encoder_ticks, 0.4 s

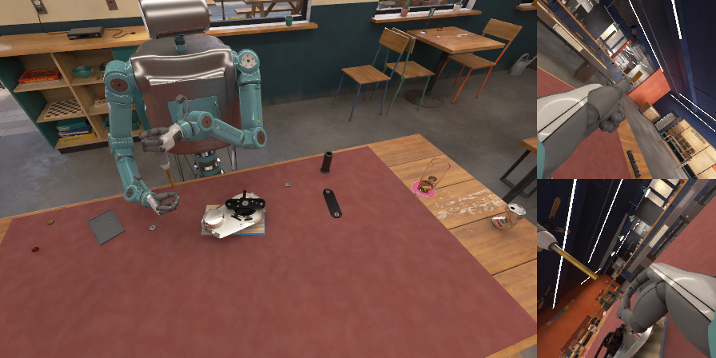R joints 0 22 -14 91 140 -39 -27, 440 -114 144, 9 98 18, 99 -10 4, 0, tips 18 41 106, 19 53 107, 6 45 63. L joints 41 -1 -50 115 12 -44 108, 435 -183 411, -3 -100 5, -100 3 1, 0, tips 65 -95 79, 22 -35 69, 5 -33 66. Torso joints 314. Base. Camera 1103 17 850, -67 21 -71, 29 96 1
2045,2297,1889,3089,3640,1608,1745,0,18,41,106,19,53,107,6,45,63,2509,2035,1484,3359,2182,1547,3280,0,65,-95,79,22,-35,69,5,-33,66,314,0,0,2048

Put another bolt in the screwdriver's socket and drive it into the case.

1980,2231,1930,3147,3625,1690,1692,0,18,45,105,20,49,104,6,45,63,2432,2034,1475,3339,2112,1599,3270,0,64,-96,79,22,-38,64,6,-37,59,314,0,0,2048
